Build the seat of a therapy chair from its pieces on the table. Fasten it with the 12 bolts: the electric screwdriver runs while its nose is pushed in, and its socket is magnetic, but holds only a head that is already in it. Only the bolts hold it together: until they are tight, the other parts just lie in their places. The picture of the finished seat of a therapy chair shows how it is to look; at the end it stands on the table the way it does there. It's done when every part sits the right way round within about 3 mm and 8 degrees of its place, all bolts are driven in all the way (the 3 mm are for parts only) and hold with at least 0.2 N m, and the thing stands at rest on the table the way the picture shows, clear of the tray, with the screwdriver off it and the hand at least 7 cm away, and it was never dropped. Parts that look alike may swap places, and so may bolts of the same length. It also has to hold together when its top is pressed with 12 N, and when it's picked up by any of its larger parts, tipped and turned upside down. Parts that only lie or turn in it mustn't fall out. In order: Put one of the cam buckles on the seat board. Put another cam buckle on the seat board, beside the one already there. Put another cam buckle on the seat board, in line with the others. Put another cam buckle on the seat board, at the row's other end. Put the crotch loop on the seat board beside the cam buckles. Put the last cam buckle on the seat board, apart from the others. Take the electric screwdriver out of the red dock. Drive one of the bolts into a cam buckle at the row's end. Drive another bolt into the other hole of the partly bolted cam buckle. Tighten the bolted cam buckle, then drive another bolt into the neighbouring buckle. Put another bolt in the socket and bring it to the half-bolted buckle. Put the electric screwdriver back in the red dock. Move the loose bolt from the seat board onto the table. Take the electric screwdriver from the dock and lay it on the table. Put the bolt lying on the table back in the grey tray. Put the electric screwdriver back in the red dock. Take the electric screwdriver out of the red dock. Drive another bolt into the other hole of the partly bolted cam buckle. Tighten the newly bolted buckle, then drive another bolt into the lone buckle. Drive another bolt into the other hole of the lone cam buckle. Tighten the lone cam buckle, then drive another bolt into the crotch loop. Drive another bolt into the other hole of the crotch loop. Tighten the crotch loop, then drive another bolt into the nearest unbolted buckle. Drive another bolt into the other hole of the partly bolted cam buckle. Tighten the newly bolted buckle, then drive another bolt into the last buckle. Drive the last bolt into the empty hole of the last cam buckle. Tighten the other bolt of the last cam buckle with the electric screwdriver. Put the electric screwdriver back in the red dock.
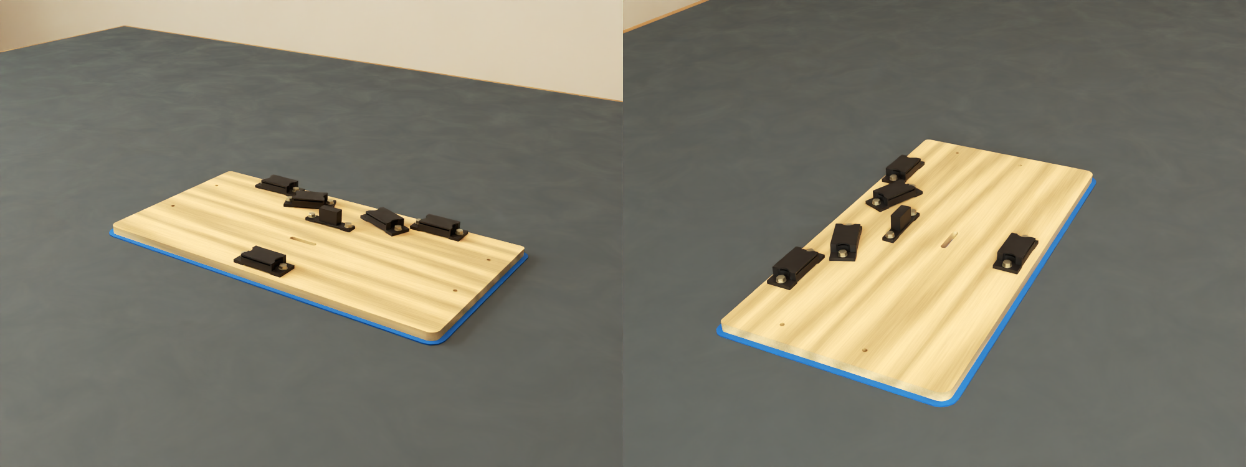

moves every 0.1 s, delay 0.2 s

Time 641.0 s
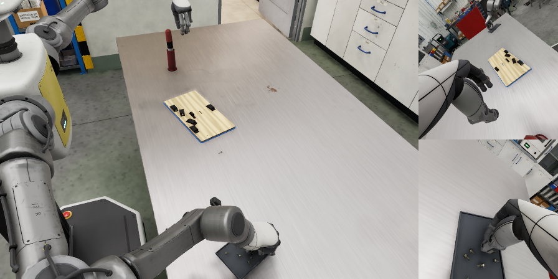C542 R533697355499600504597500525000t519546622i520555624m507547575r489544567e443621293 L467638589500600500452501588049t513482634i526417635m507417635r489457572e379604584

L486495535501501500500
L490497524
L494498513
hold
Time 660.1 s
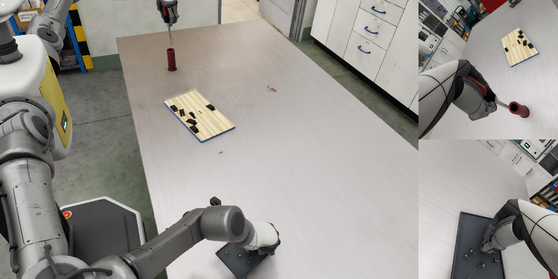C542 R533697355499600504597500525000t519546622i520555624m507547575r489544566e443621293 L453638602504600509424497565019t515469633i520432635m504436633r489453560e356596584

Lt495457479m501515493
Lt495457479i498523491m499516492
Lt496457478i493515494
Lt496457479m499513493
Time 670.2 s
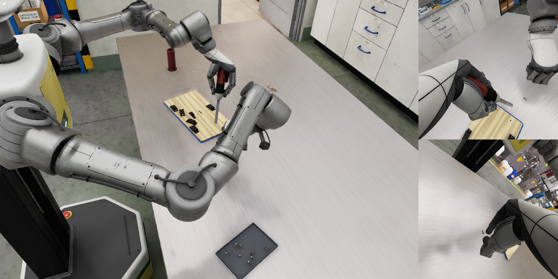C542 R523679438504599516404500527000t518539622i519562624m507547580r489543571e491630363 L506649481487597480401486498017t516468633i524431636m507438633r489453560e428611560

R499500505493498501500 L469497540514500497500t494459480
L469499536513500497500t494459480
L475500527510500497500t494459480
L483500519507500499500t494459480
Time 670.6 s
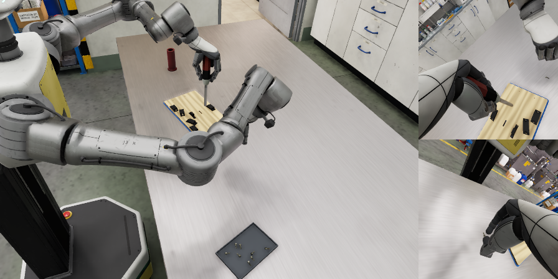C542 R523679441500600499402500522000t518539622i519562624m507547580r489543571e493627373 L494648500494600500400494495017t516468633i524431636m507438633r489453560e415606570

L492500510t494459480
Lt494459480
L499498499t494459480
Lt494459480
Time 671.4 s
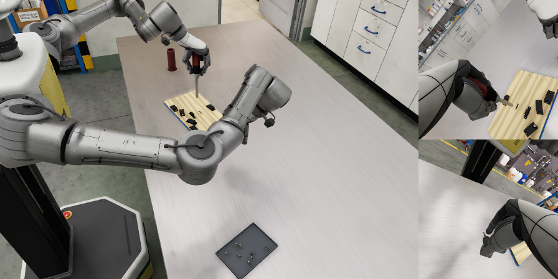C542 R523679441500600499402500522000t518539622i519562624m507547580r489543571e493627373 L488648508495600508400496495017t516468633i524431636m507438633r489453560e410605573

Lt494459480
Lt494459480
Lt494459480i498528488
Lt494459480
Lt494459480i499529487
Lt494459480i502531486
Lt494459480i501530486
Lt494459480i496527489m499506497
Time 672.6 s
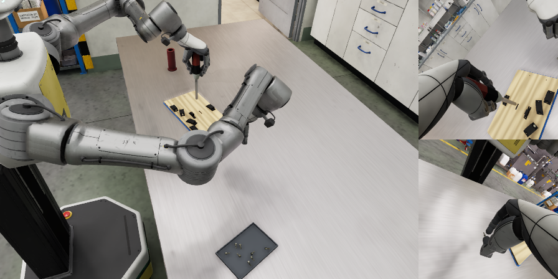C542 R523679441500600499402500522000t518539622i519562624m507547580r489543571e493627373 L488648508495600508400496495013t516467633i531433635m506443631r489453560e410605573

Lt495460480i489518493
Lt495461481i491523491m500505497
Lt495461481i494527489m501502499
Lt495461481i494528488
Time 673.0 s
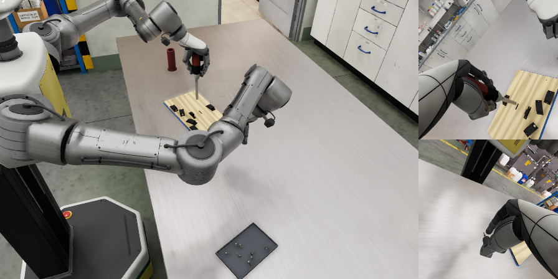C542 R523679441500600499402500522000t518539622i519562624m507547580r489543571e493627373 L488648508495600508400496495011t516466633i528430636m505447628r489453560e410605573

Lt496457479i493531488m500506498
Lt496457479
Lt495460480i500535484
Lt495460480i498534484
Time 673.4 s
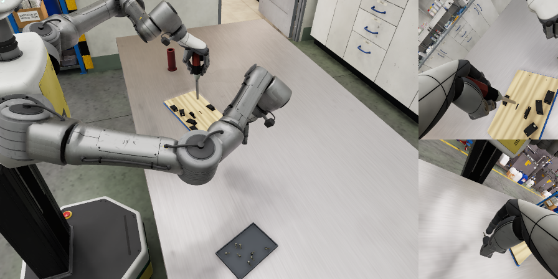C542 R523679441500600499402500522000t518539622i519562624m507547580r489543571e493627373 L488648508495600508400496495007t516463633i520431636m506448628r489453560e410605573

Lt495460479m500501500
Lt495458479i494529488m500504498
Lt495459479
Lt495459479
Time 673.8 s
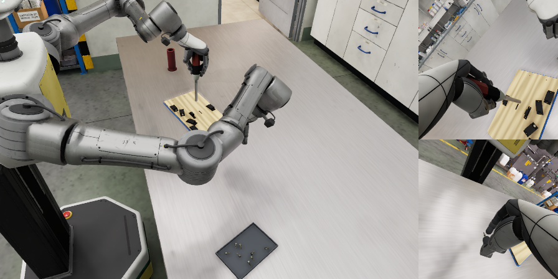C542 R523679441500600499402500522000t518539622i519562624m507547580r489543571e493627373 L488648508495600508400496495004t516463633i528434636m506452627r489453560e410605573

Lt496458479i492531487m499504498
Lt496458479
Lt496458479
Lt496457478i491530487m500504498
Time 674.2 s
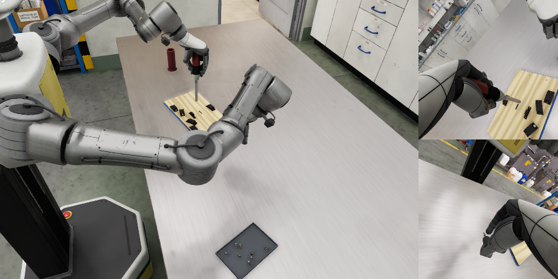C542 R523679441500600499402500522000t518539622i519562624m507547580r489543571e493627373 L488648508495600509400496495003t516463633i529433637m506454627r489453560e410605573

Lt496457478
Lt496457478
Lt496458478i492532486
Lt496458478
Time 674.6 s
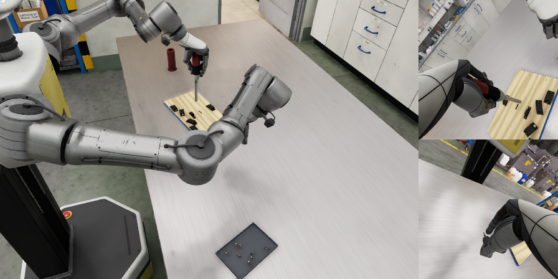C542 R523679441500600499402500522000t518539622i519562624m507547580r489543571e493627373 L488648508495600509400496495002t516463633i528433637m505455627r489453560e410605573

R498499500500502500500 Lt496458478
R498498501500505500500 Lt496458478
R497496503500511500500 Lt496458479
R495496505499519500500 Lt496458479
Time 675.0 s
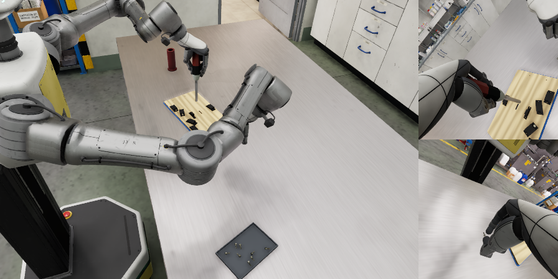C542 R522679442500600499403500524000t518539622i519562624m507547580r489543571e493628373 L488648508495600508400496495002t516463633i528433637m505455627r489453560e410605573

R494498507499524500500 Lt496458479
R493503508500527500500e498505481 Lt496458478
R493509509500528501500 Lt496458478e500499499
R493514508500528501500e495511479 Lt496458478
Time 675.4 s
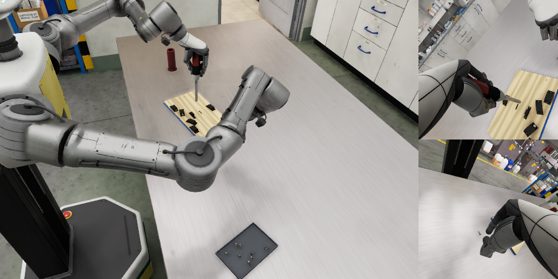C542 R521678444499600498414501552000t518539622i519562624m507547580r489543571e492629365 L488648508495600508400496495002t516463634i527433637m505455627r489453560e410606573

R494518507500528501500 Lt496458479
R494521506501527500500 L499498499500500499500t496458479
R494524505501524500500 Lt496458479
R496518504501518500500 Lt496458479
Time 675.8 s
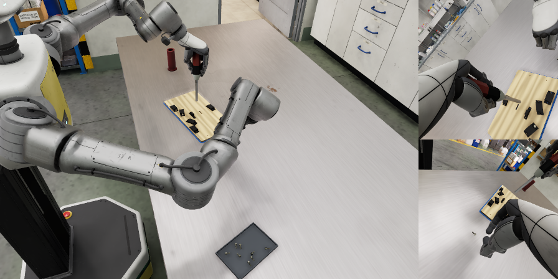C542 R518685448497600497443501582000t518539622i519562624m507547580r489543571e490634356 L488648508496600508400496495002t516462634i527433637m505455627r489453560e410604573

R497512503501511500500 L499498500t496458479
Lt496458479
Lt496458479
Lt496458479
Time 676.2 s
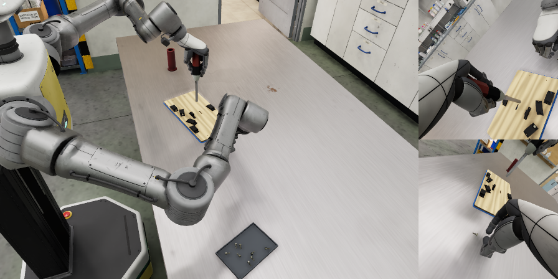C542 R517692450496600498463500593000t518539622i519562624m507547580r489543571e488637353 L488648508496600509400496495002t516462634i528433637m505455627r489453560e410605573

R499500499 Lt496458479
Lt496458478i492533485
Lt496458478
Lt496459479
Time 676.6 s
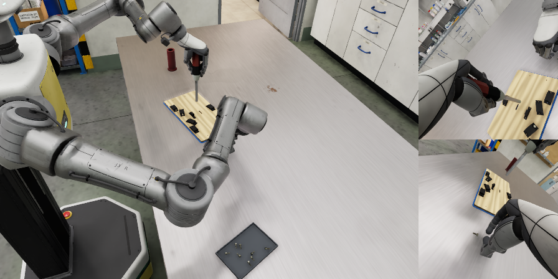C542 R517692450496600499463500593000t518539622i519562624m507547580r489543571e488638352 L488648508496600509400497495002t516462634i528433637m505455627r489453560e410605573

Lt496459479i491532486
Lt496459479
Lt496459479
Lt496458479i490532486m500504498
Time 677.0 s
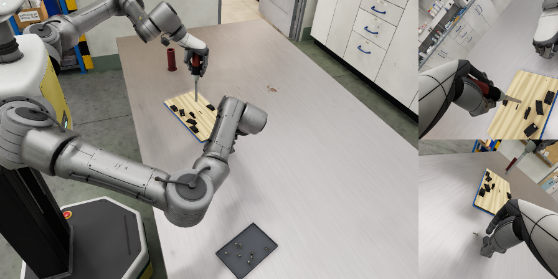C542 R517692450496600499463500593000t518539622i519562624m507547580r489543571e488638352 L488648508496600509400497495002t516462634i529433637m505455627r489453560e410604573

Lt496458479
Lt496458478m500505497
Lt497457478i489532486
Lt497457478
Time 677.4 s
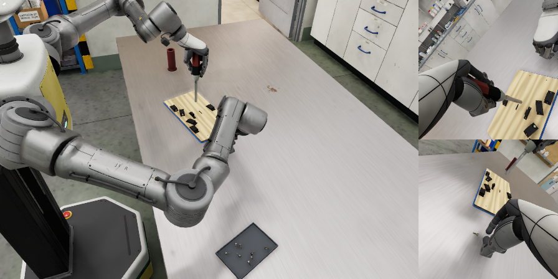C542 R517692450496600499463500593000t518539622i519562624m507547580r489543571e488638352 L488648508496600509400497495002t516462634i530434637m505455627r489453560e410604573

Lt497457478
Lt497457478
Lt497457478
Lt497457478i488532486
Lt498457478
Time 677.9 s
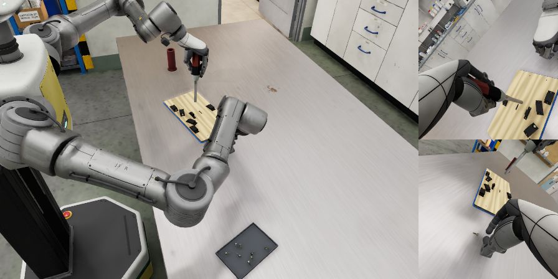C542 R517692450496600499463500593000t518539622i519562624m507547580r489543571e488638352 L488648508496600509400497495001t516462634i531434637m505456627r489453560e410604573

Lt498457479
Lt498457478i489533485
Lt498457478
Lt498457478
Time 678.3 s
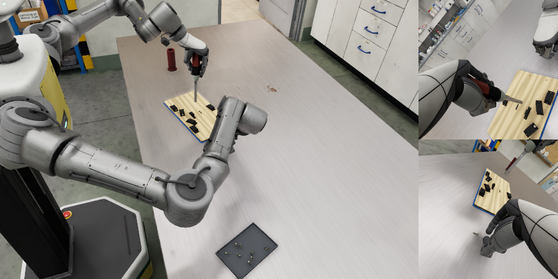C542 R517692450496600499463500593000t518539622i519562624m507547580r489543571e488638352 L488648508496600509400497495001t516462634i530434638m505456627r489453560e410605573

Lt498457478i490534484
Lt498457478
Lt498457478
Lt498457478
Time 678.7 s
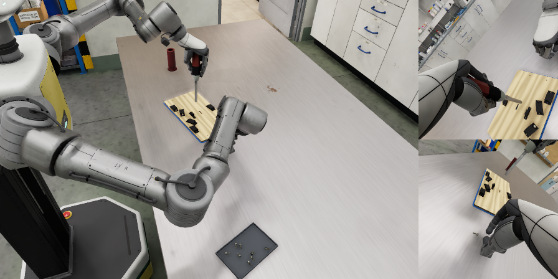C542 R517692450496600499463500593000t518539622i519562624m507547580r489543571e488638352 L488648508496600509400497495001t516462634i529434638m505456627r489453560e410604573

Lt498457478
R497500499 Lt498457478
R492503498500499500500 Lt498457478
R488507497500497500500 Lt499458479
R487509497500496500500 Lt499458479
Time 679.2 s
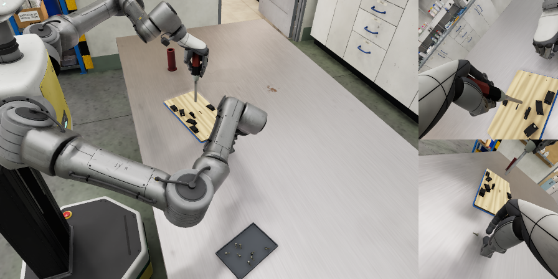C542 R516693449496600499463500593000t518539622i519562624m507547580r489543571e487638352 L488648508496600509400497495001t516462634i530434638m505456627r489453560e410604573

R489509498 Lt499458479i489534484
R494507499500499500500 Lt499458479
R498505499 Lt499458479
Lt499457479
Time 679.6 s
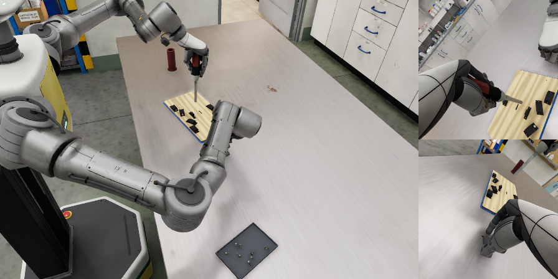C542 R511697449496600498459500591000t518539622i519562624m507547580r489543571e486640351 L488648508496600509400497495001t516462634i530434638m505456627r489453560e410605573

R499499500 Lt499458479
Lt499458479
R499499500 Lt499458479
Lt499458479
Lt499458479
Lt499458479i489535483
